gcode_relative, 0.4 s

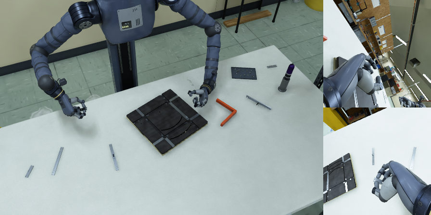R 373 -347 172, -5 79 -62, 84 -30 -45, 2, tips 18 34 106, 19 59 108, 7 45 63, -10 43 56, -22 42 50. L 490 165 133, 0 -95 31, -100 0 0, 13, tips 17 -27 107, 18 -66 108, 6 -43 75, -10 -40 66, -21 -39 60. Base. Camera 1427 -424 1369, -58 27 -77, 41 91 0

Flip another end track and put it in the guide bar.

T1 G91 G1 X27.2 Y70.7 Z45.4 A9.8 B3.3 C-8.3 S0.0
T2 G91 G1 X0.0 Y0.0 Z0.0 A0.0 B0.0 C0.0 S12.9
